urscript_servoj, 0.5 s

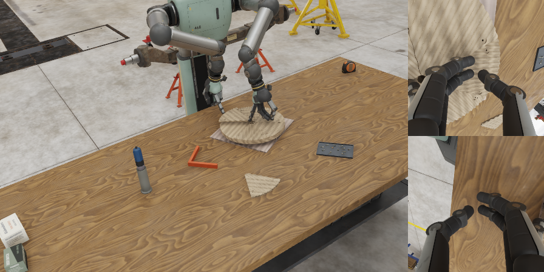R joints 96 19 -117 114 -72 9 153, 359 -111 832, -25 -13 -96, 84 47 -28, 5, tips 0 -13 145, 23 11 147, 0 11 147, -23 98 133. L joints 99 -1 -129 70 -60 2 14, 661 62 838, 29 17 -94, 81 48 34, 5, tips 0 12 145, 23 -11 147, 0 -11 146, -23 -98 133. Torso joints 721. Base. Camera 2098 -729 1801, -80 26 -53, 37 92 -11
servoj([1.6773, 0.3299, -2.0487, 1.9891, -1.2506, 0.1635, 2.6707]) # right
rq_move(244) # right
set_thumb([0.000, -0.013, 0.145]) # right
set_index([0.023, 0.011, 0.147]) # right
set_middle([0.000, 0.011, 0.147]) # right
set_ring([-0.023, 0.098, 0.133]) # right
servoj([1.7291, -0.0152, -2.2583, 1.2207, -1.0427, 0.0293, 0.2413]) # left
rq_move(244) # left
set_thumb([0.000, 0.012, 0.145]) # left
set_index([0.023, -0.011, 0.147]) # left
set_middle([0.000, -0.011, 0.146]) # left
set_ring([-0.023, -0.098, 0.133]) # left
set_torso([0.721])
set_base([0.000, 0.000, 0.0000])

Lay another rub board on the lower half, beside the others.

servoj([1.6903, 0.3065, -2.0561, 1.9619, -1.2536, 0.1975, 2.6577]) # right
rq_move(243) # right
set_thumb([0.000, -0.012, 0.145]) # right
set_index([0.023, 0.011, 0.146]) # right
set_middle([0.000, 0.011, 0.146]) # right
set_ring([-0.023, 0.113, 0.116]) # right
servoj([1.7254, -0.0129, -2.2565, 1.2235, -1.0365, 0.0375, 0.2319]) # left
set_thumb([0.000, 0.013, 0.145]) # left
set_ring([-0.023, -0.113, 0.115]) # left
set_base([0.000, 0.000, -0.0005])
